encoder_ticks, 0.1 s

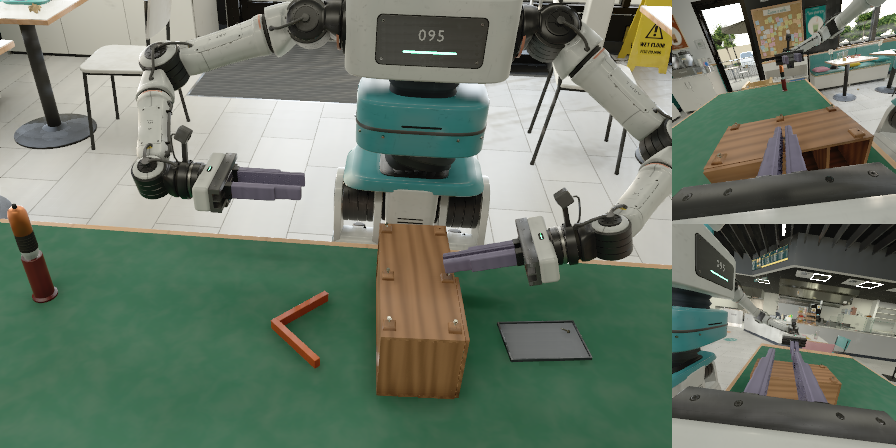R joints 27 74 -47 93 -12 76 -108, 386 -220 267, 0 100 0, 100 0 0, 34. L joints 41 49 -59 92 -46 53 -87, 448 55 171, 0 -96 -29, -100 1 -2, 6. Torso joints 385. Base. Camera 1275 -68 813, -82 -8 -57, -10 99 1
2354,2886,1511,3103,1917,2908,814,34,2514,2606,1382,3099,1524,2652,1054,6,385,0,0,2048

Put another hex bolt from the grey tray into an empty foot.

2355,2885,1510,3102,1916,2908,816,34,2512,2602,1382,3095,1524,2652,1050,0,385,0,0,2048
